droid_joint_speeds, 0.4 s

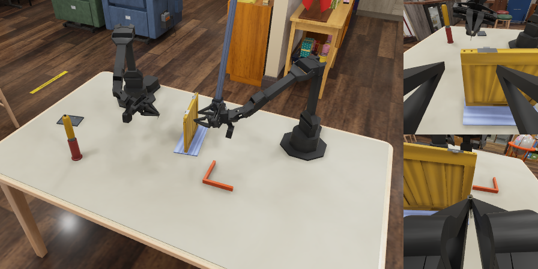R joints 24 6 116 81 63 51, 360 -141 946, -7 93 -36, 97 16 20, 2. L joints 46 2 121 113 33 50, 324 45 966, 20 -94 -28, -98 -19 -7, 64. Camera 1441 582 1843, -71 -33 -62, -43 90 0

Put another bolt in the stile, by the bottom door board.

[0.41, 0.27, -0.38, 0.54, 0.04, 0.27, 1.00, 0.00, 0.00, 0.00, 0.00, 0.00, 0.00, 0.03]
